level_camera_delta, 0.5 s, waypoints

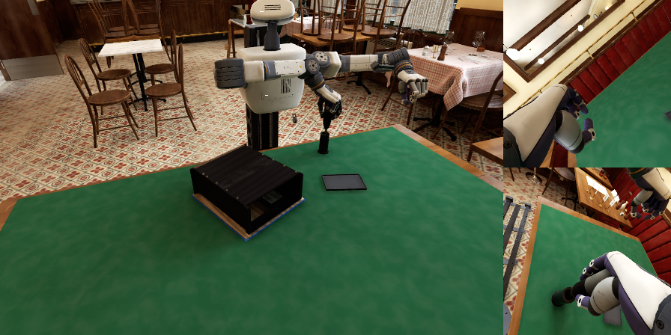R 300 507 1141, -2 100 4, 98 2 -22, 26, tips 16 23 124, 24 62 125, 6 65 125, -10 43 56, -22 42 51. L 551 419 1005, 1 86 -50, -2 50 86, 2, tips 18 -35 107, 18 -60 108, 6 -43 74, -10 -41 66, -21 -39 59. Base. Camera 1441, -2 55 83, 100 4 0

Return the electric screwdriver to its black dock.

R499521501499500501485t502524493i498490496m500487494r500500500l501499501 L500500500500500500501t500501500i500500500m500500500r500500500l500500500 B500500500
